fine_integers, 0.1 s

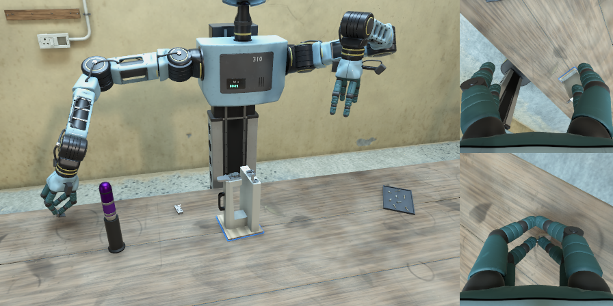R 342 -667 59, -6 -41 -91, -46 82 -34, 0, tips 19 -6 130, 19 4 130, -19 10 131, -19 -7 131. L 446 207 363, 0 0 -100, 77 -64 0, 112, tips 19 66 131, 19 -66 131, -19 -66 131, -19 66 131. Base. Camera 1327 -333 709, -87 19 -46, 22 98 0
34236,-66669,5941,6711,-28427,5912,0,1853,-604,12978,1857,413,13011,-1857,958,13083,-1857,-652,13112,44614,20747,36269,28458,13299,-13,11170,1855,6611,13104,1857,-6610,13103,-1857,-6609,13103,-1857,6614,13101,0,0,0

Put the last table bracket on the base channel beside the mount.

34753,-66549,6988,9362,-25335,8267,0,1853,814,12277,1857,-1767,11606,-1857,-1551,11713,-1857,1832,11619,44633,20723,36266,28462,13298,-17,11170,1855,6611,13104,1857,-6610,13103,-1857,-6609,13103,-1857,6615,13101,0,6,-1
